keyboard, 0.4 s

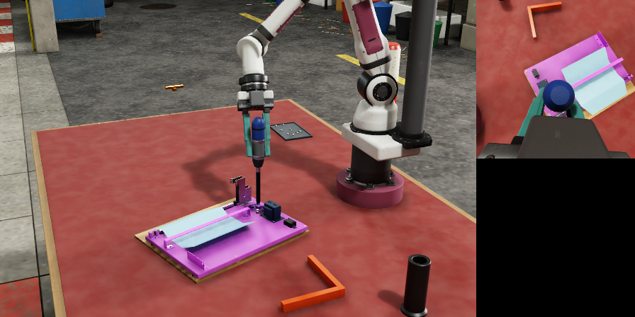R 38 517 1279, 4 89 -46, -100 0 -9, 29. Camera 1456, -1 38 92, 100 2 0

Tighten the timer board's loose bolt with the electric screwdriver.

> a1 f5 w1 x29
